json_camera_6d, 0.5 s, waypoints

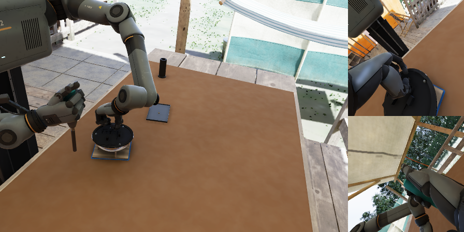R -258 -79 790, 47 -69 54, 86 21 -47, 0, tips 69 94 78, 24 36 85, 6 25 70, -12 22 62. L -244 40 1066, -14 79 60, 85 40 -33, 3, tips 17 -33 107, 25 -60 109, 6 -44 75, -13 -40 66. Base. Camera 1478, 10 -83 -55
{"right": {"position": [-0.258, -0.079, 0.790], "rotation": [-0.214, -0.689, -0.692, 0.856, 0.209, -0.473], "gripper": 0.000, "thumb": [0.069, 0.094, 0.078], "index": [0.024, 0.036, 0.085], "middle": [0.006, 0.025, 0.070], "ring": [-0.012, 0.022, 0.062]}, "left": {"position": [-0.244, 0.040, 1.066], "rotation": [0.502, -0.468, 0.727, 0.854, 0.404, -0.329], "gripper": 0.003, "thumb": [0.017, -0.033, 0.107], "index": [0.025, -0.060, 0.109], "middle": [0.006, -0.044, 0.075], "ring": [-0.013, -0.040, 0.066]}, "base": [0.000, 0.000, 0.000]}

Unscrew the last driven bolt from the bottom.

{"right": {"position": [-0.258, -0.079, 0.791], "rotation": [-0.210, -0.693, -0.689, 0.856, 0.210, -0.472], "gripper": 0.000, "thumb": [0.066, 0.095, 0.079], "index": [0.024, 0.034, 0.079], "middle": [0.006, 0.026, 0.065], "ring": [-0.012, 0.024, 0.057]}, "left": {"position": [-0.248, 0.039, 1.069], "rotation": [0.890, -0.211, 0.405, 0.447, 0.585, -0.677], "gripper": 0.003, "thumb": [0.017, -0.033, 0.107], "index": [0.025, -0.060, 0.109], "middle": [0.006, -0.044, 0.074], "ring": [-0.013, -0.040, 0.066]}, "base": [0.000, 0.000, 0.000]}
